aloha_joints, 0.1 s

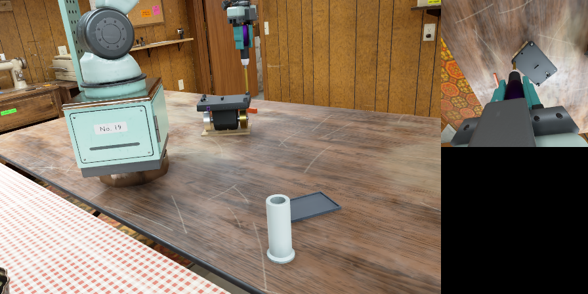R joints -29 33 21 95 -14 55 101, 366 318 286, -1 -1 -100, -73 -68 1, 35. Camera 243 -975 408, 0 94 -35, 99 -4 -10
[-0.502, 0.582, 0.363, 1.650, -0.237, 0.963, 1.767, 0.37]

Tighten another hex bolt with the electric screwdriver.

[-0.503, 0.584, 0.362, 1.651, -0.237, 0.959, 1.767, 0.00]
